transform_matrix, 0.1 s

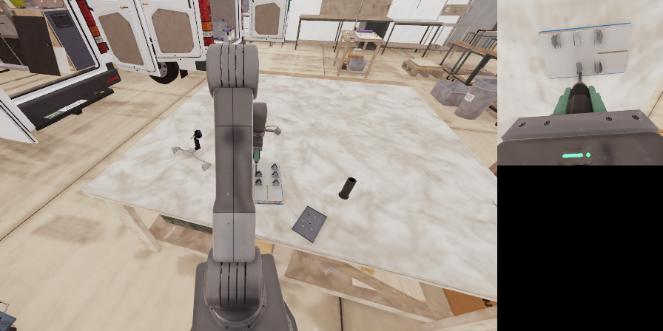R 589 -139 158, -1 0 -100, -98 17 1, 33. Base. Camera -86 -11 736, 73 -10 -68, -13 -99 0
matrix: -0.174 -0.985 -0.007 0.589 -0.985 0.174 0.002 -0.139 -0.001 0.008 -1.000 0.158; gripper: 0.033
base: 0.000 0.000 0.000

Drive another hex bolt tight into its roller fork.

matrix: -0.175 -0.985 -0.002 0.590 -0.985 0.175 -0.003 -0.139 0.003 0.001 -1.000 0.156; gripper: 0.023
